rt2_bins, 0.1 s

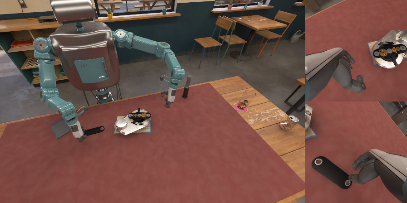R 502 -119 56, -41 0 -91, 91 1 -41, 20, tips 15 29 125, 24 64 125, 6 65 125. L 457 432 157, -49 -33 -80, -85 -2 53, 30, tips 16 -16 107, 16 -79 108, 6 -44 74. Base. Camera 1102 160 850, -67 21 -71, 29 96 1

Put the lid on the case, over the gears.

0 128 127 128 128 128 128 200 128 128 128 128 128 128 128 128 128 128 126 128 128 128 128 175 128 128 128 128 128 128 128 128 128 128 128 128
